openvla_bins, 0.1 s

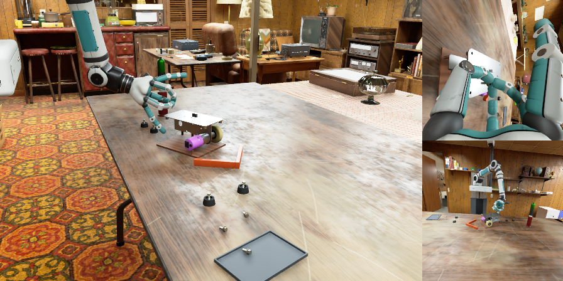R -117 -125 1203, 93 35 16, 16 2 -99, 4, tips 0 -10 131, 99 -32 140, 4 5 131, -8 10 132, -100 -33 139. Base. Camera 437, 0 -94 -35

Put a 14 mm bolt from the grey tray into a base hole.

132 129 129 128 128 128 4 128 128 128 128 128 128 128 128 128 128 128 128 128 128 128 128 128 128
